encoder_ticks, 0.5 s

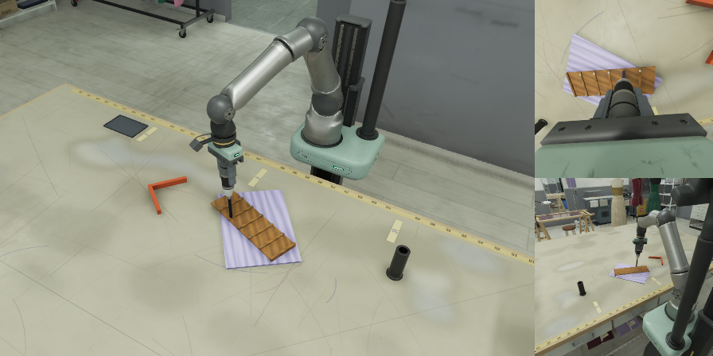R joints 0 28 -17 87 15 66 1, 587 -93 174, 3 10 -99, -37 -92 -10, 36. Torso joints 405. Base. Camera 1443 443 1030, -69 -33 -65, -47 88 5
2050,2371,1858,3043,2221,2794,2058,36,405,0,0,2048

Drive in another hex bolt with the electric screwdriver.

2178,2363,1903,3090,2364,2781,1899,0,405,0,0,2048
